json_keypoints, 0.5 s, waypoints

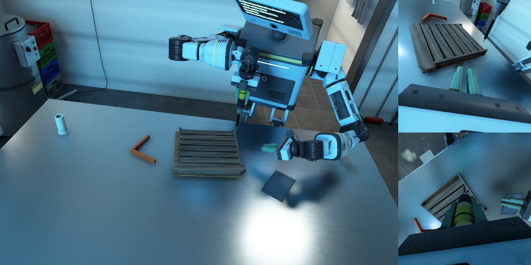R 370 -69 242, 0 0 -100, 0 100 0, 32. L 470 89 100, -19 -87 -45, -98 22 0, 11. Base. Camera 1493 109 937, -74 -24 -63, -36 93 7
{"right": {"points": [370.0, -69.6, 361.7, 370.1, -95.5, 241.7, 369.9, -43.4, 241.8]}, "left": {"points": [492.7, 193.8, 154.4, 454.4, 92.6, 100.2, 484.9, 85.8, 100.3]}, "base": [0.0, 0.0, 0.000]}

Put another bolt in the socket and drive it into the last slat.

{"right": {"points": [358.6, -82.3, 342.9, 358.1, -99.8, 223.0, 358.0, -65.2, 222.9]}, "left": {"points": [508.6, 198.2, 177.7, 487.3, 174.1, 61.1, 517.6, 166.4, 61.3]}, "base": [0.2, -0.2, 0.000]}
